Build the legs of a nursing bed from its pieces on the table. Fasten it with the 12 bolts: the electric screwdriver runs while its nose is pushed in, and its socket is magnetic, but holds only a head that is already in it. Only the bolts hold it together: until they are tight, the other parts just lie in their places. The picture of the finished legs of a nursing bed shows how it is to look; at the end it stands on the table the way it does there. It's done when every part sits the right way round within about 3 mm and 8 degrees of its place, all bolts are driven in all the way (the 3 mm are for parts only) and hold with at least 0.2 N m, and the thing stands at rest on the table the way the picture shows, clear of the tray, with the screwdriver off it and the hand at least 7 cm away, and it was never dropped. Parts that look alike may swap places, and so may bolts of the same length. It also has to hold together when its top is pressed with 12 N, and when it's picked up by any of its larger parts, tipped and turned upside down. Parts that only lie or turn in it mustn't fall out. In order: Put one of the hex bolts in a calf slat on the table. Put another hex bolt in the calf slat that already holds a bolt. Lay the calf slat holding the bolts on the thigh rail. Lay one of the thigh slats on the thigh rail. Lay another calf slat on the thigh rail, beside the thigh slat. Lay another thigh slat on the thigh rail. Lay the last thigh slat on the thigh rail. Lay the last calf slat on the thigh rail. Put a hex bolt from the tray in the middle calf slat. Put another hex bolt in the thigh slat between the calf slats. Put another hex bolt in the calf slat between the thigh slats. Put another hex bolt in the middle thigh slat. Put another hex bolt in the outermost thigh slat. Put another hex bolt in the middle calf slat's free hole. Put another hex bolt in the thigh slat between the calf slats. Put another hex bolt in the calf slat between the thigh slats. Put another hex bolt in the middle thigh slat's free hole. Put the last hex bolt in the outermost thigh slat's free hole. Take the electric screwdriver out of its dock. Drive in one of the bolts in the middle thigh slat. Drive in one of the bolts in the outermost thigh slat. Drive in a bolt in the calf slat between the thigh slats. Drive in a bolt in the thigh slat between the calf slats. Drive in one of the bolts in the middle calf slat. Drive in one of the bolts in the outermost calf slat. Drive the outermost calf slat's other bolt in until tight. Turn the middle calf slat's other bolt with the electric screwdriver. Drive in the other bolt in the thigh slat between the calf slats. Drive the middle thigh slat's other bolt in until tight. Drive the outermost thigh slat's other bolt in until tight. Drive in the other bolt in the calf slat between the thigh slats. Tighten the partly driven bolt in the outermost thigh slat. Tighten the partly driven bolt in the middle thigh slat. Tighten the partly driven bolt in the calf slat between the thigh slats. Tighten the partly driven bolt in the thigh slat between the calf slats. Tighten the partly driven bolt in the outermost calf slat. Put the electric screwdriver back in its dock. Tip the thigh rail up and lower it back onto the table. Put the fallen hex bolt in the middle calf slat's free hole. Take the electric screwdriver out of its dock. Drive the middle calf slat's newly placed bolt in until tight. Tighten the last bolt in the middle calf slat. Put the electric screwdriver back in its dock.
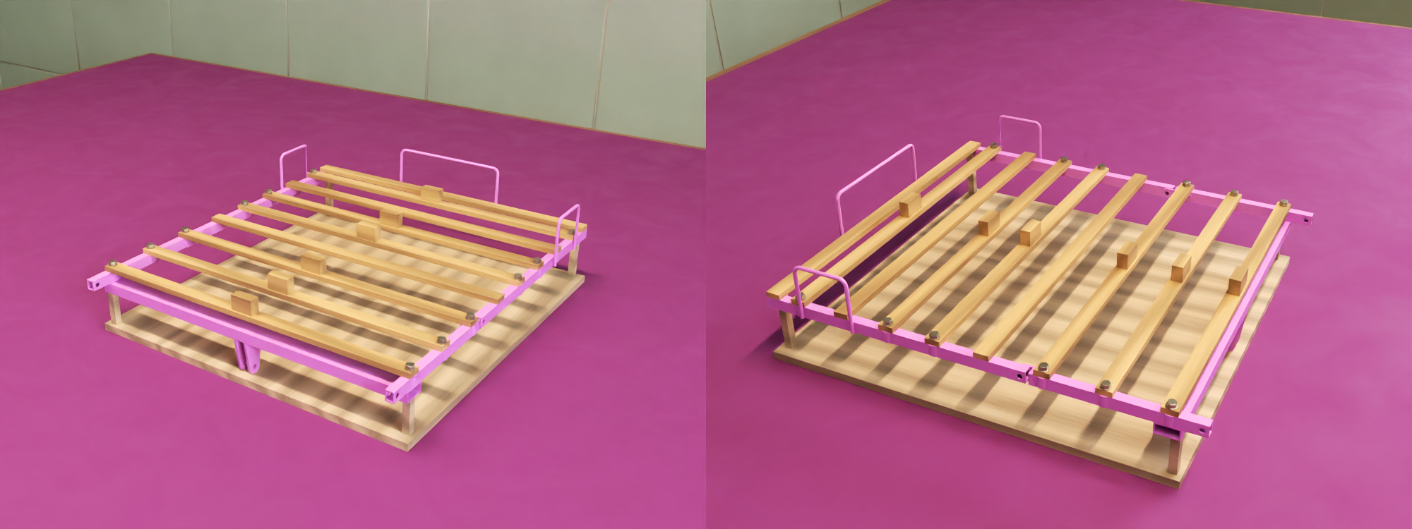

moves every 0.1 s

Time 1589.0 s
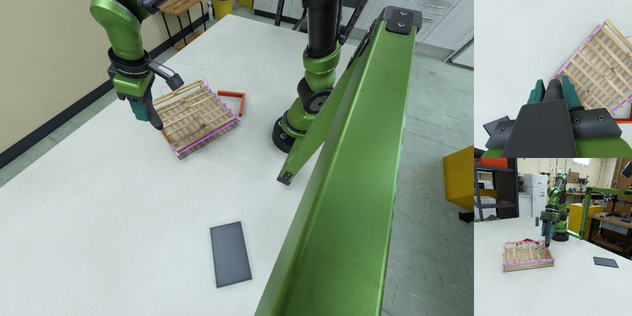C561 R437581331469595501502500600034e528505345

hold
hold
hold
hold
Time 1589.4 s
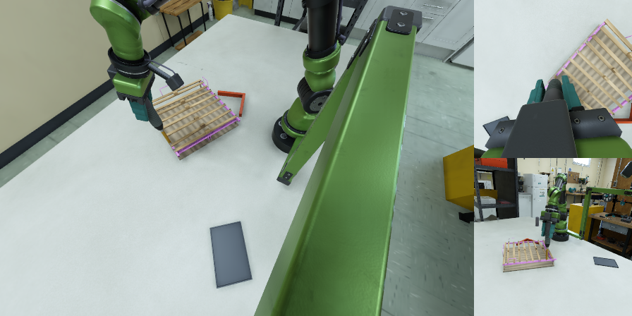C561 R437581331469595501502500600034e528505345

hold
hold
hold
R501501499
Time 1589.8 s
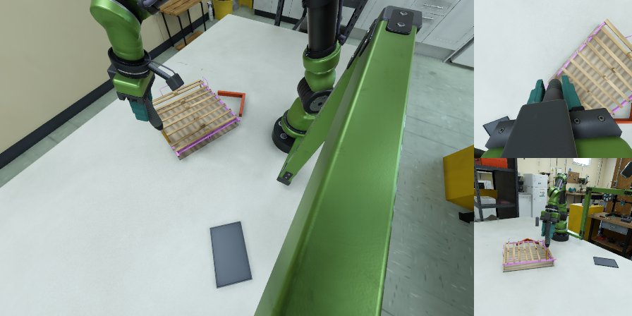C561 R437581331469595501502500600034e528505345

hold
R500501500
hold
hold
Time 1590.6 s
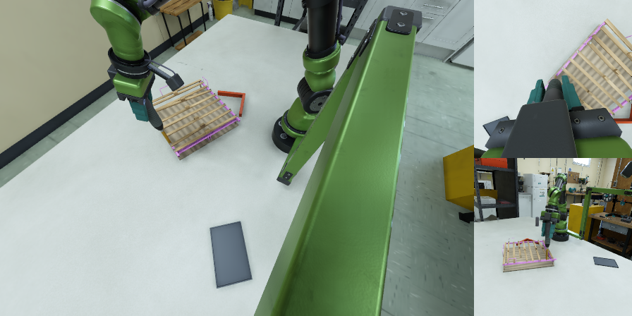C561 R437581331469595501502500600034e528505345

hold
R500502501
hold
hold
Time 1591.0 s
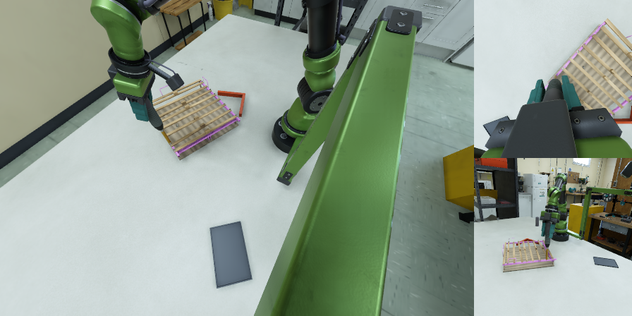C561 R437581331469595500502500600034e528505345

hold
hold
hold
hold
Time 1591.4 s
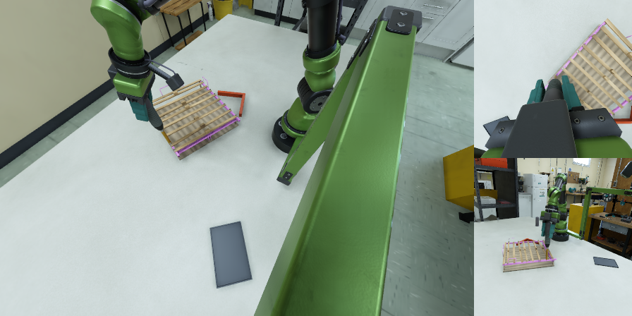C561 R437581331469595500502500600034e528505345

hold
hold
hold
hold
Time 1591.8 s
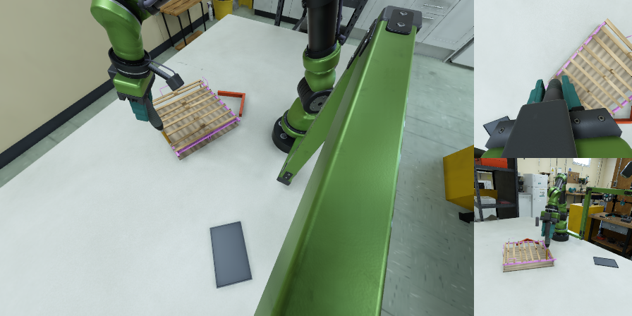C561 R437581331469595500502500600034e528505345

hold
hold
hold
hold
hold
R500502500
hold
R500503500
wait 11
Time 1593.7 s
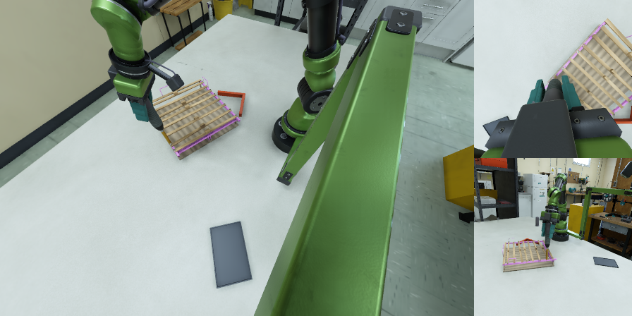C561 R437581331469595500502500600034e528505345

hold
hold
hold
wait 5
R500499500
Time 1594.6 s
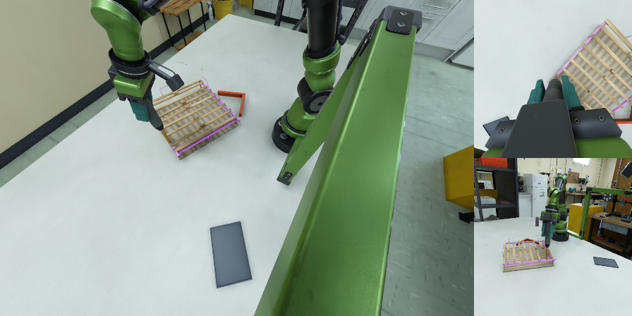C561 R437581331469595500502500600034e528505345

R500496500
R500495500
R499493500
R499493500
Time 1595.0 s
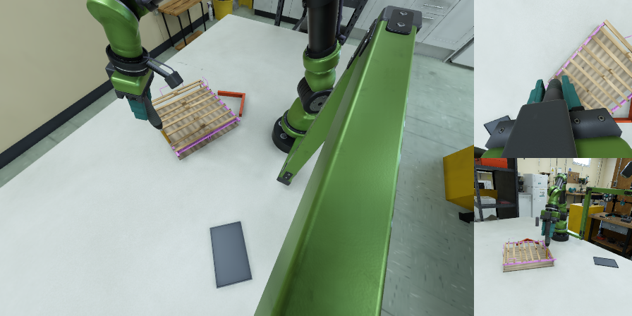C561 R437580331469595501502500600034e528505345

R500494500
hold
hold
R499499501
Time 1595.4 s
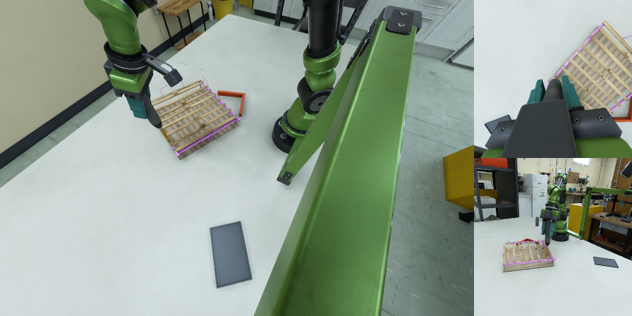C561 R437579331469595501502500600034e529505345

R499500501
hold
hold
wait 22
R501500500
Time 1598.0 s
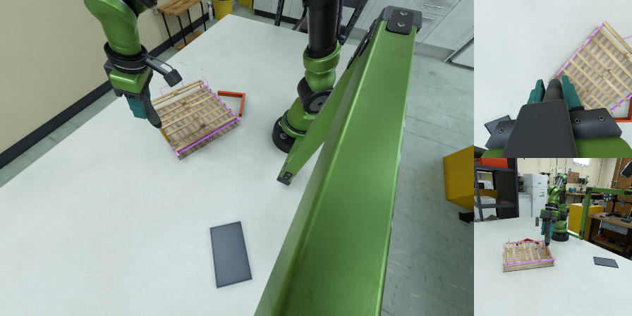C561 R437579331469595501502500600034e529505345

R501501499
R501502499
hold
R501502500
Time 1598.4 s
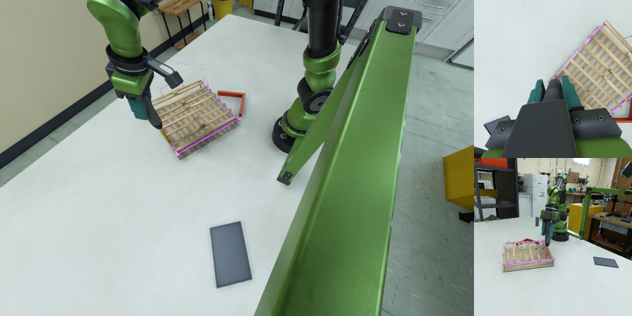C561 R437580331469595501502500600034e529505345

R501502500
R500502500
R500501500
hold
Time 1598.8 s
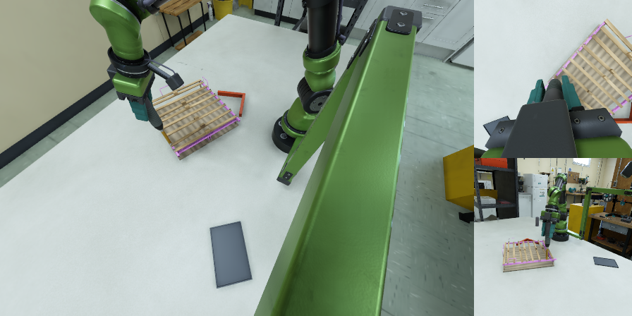C561 R437581331469595501502500600034e528505345

hold
hold
hold
hold
hold
hold
R500500500
hold
hold
hold
hold
hold
hold
hold
hold
R500500500
hold
hold
hold
hold
R500501500
hold
hold
hold
hold
R500502500
hold
hold
hold
hold
hold
hold
R500502500
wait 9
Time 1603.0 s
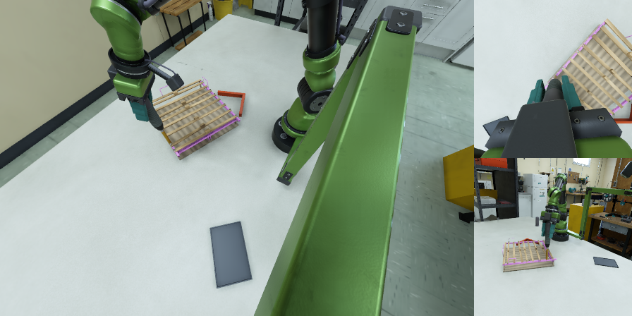C561 R437581331469595501502500600034e528505345

R500502500
hold
hold
hold
R500503500
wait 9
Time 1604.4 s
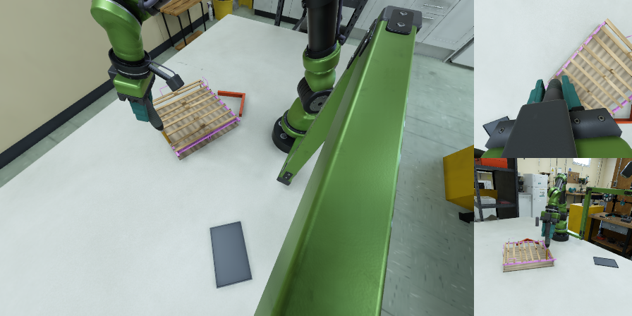C561 R437581331469595501502500600034e528505345

R500503500
hold
hold
hold
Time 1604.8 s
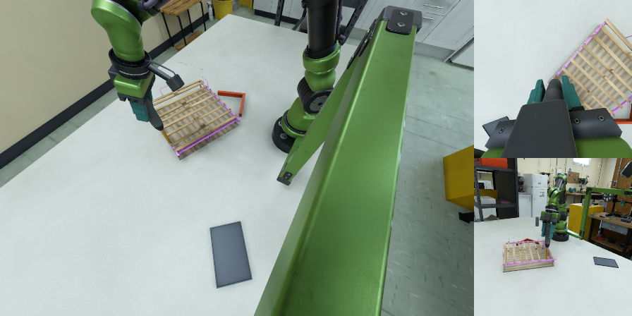C561 R437582331469595500502500600034e528505345

hold
hold
hold
R501503500
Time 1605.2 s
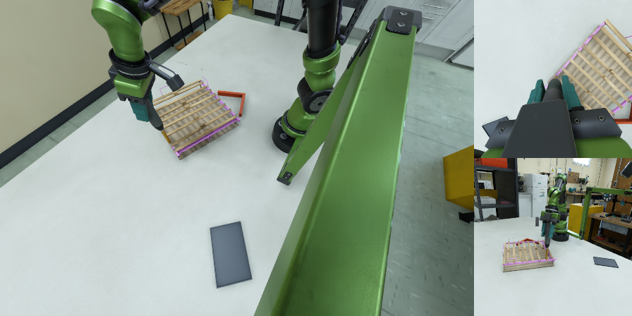C561 R437582331469595501502500600034e528505345

R500500500
R500497500
R500495500
R499494499
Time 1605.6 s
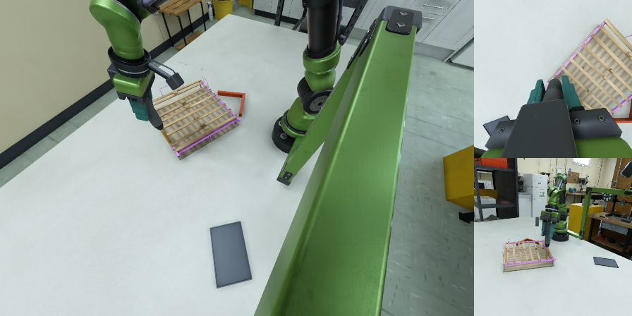C561 R437580331469595501502500600034e528505345

R499493500
R500494500
R500496500
R500497499
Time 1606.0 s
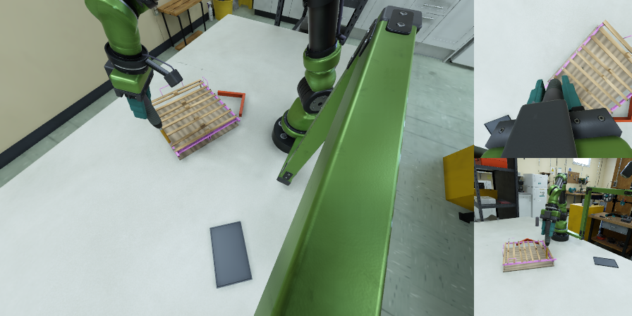C561 R437579331469595501502500600034e529505345

hold
R500499500
R499500500
hold
hold
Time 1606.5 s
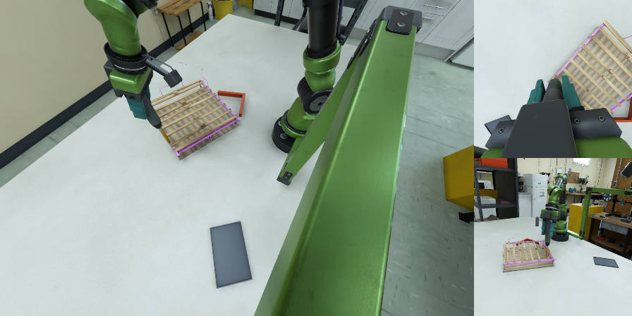C561 R437579331469595501502500600034e529505345

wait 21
R501500500
hold
R500501500
R500502501
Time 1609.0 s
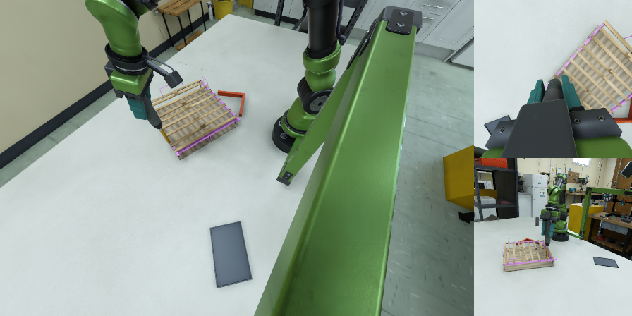C561 R437580331469595500502500600034e529505345

R500503501
R500503500
hold
R501501499
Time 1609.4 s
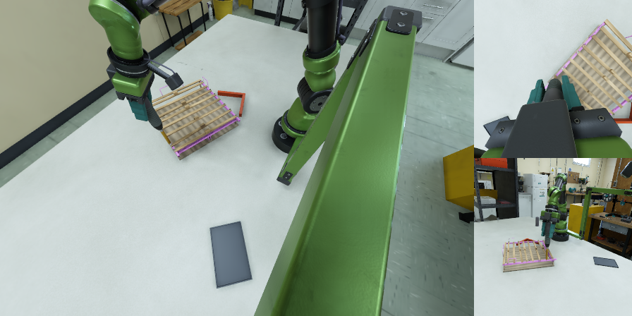C561 R437581331469595501502500600034e528505345

R501500500
R501499500
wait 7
R501500500
hold
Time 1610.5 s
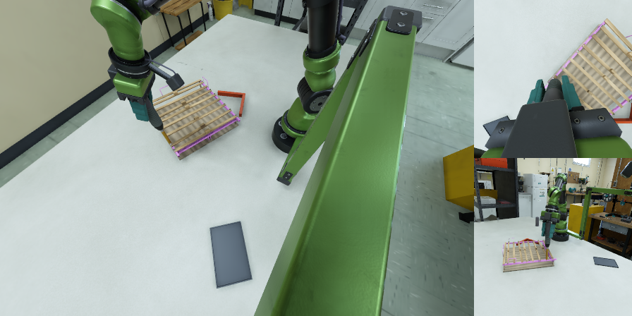C561 R437581331469595501502500600034e528505345

R500500500
hold
R499500500
hold
R500501501
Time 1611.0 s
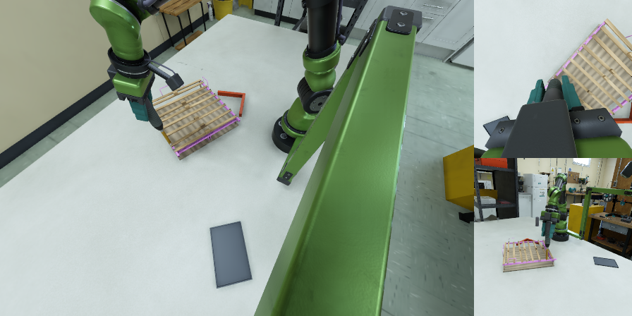C561 R437581331469595501502500600034e528505345

hold
hold
R500501500
hold
hold
hold
hold
hold
hold
hold
R500502500
hold
hold
hold
R500502500
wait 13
R500502500
hold
hold
hold
hold
R500503500
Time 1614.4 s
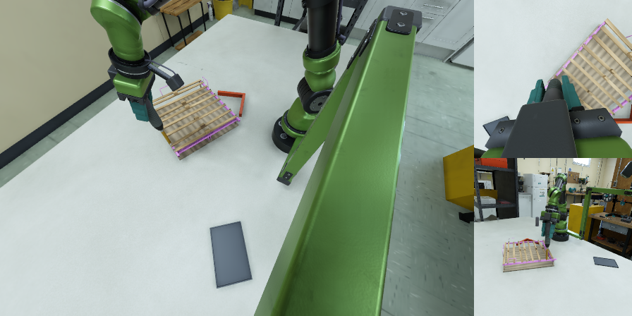C561 R437581331469595500502500600034e528505345

R501503500
hold
R500502500
hold
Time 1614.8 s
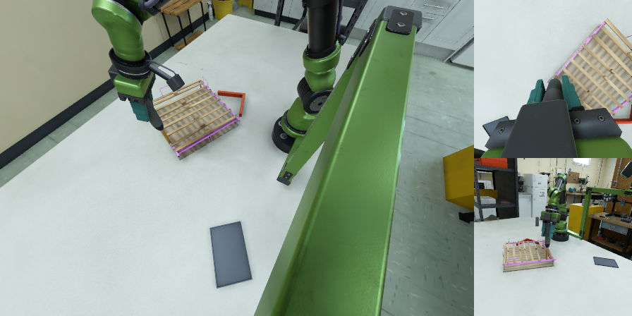C561 R437581331469595500502500600034e528505345

hold
hold
hold
R500503500
hold
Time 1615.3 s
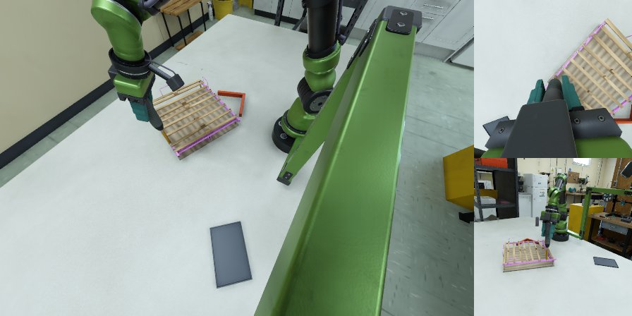C561 R437581331469595500502500600034e528505345

hold
hold
hold
hold
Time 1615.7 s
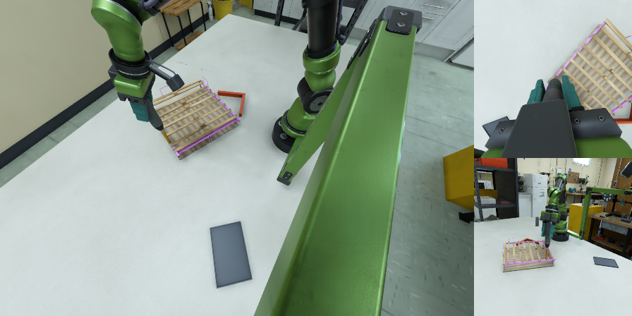C561 R437582331469595501502500600034e528505345

hold
hold
hold
hold
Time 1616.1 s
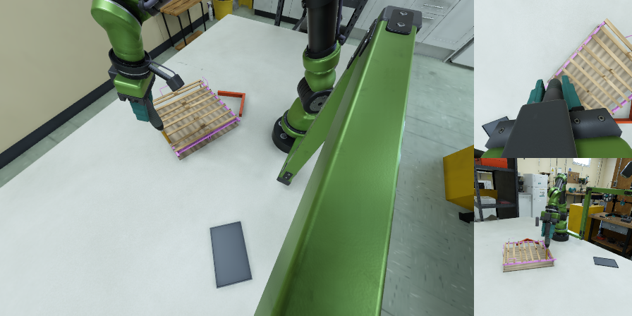C561 R437582331469595501502500600034e528505345

R500500499
R500497499
R500495499
R500494499
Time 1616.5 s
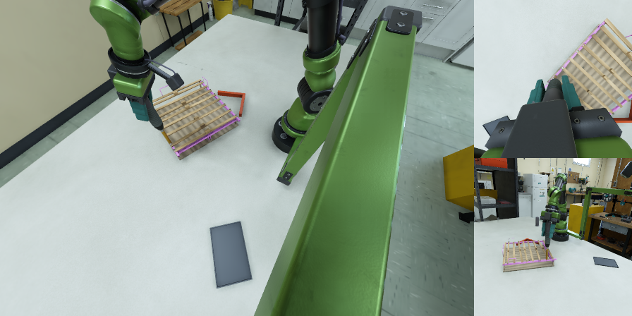C561 R437581331470595501502500600034e528505345

R500493499
R500494500
R500495500
hold
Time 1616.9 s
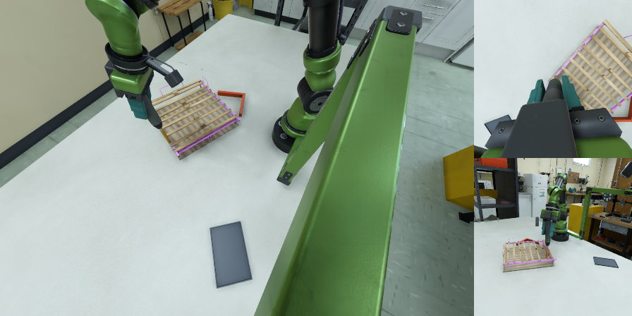C561 R437579331469595501502500600034e529505345

R499499500
hold
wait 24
R500500500
hold
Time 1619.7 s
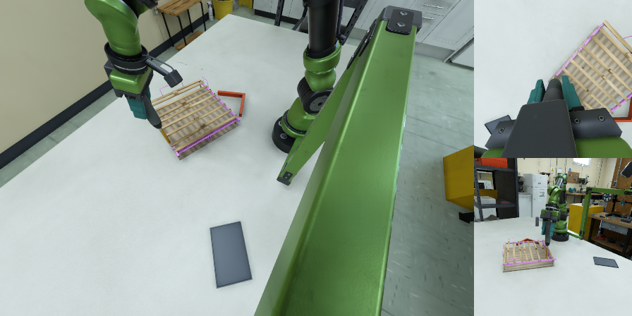C561 R437579331469595501502500600034e529505345

R501501500
R501502500
R501502501
R500503501
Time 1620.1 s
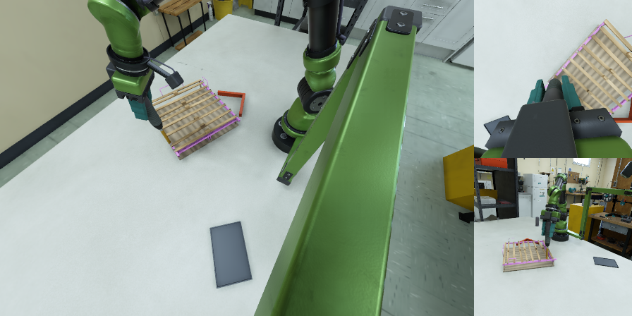C561 R437580331469595500502500600034e529505345

hold
R500501500
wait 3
R500500500
hold
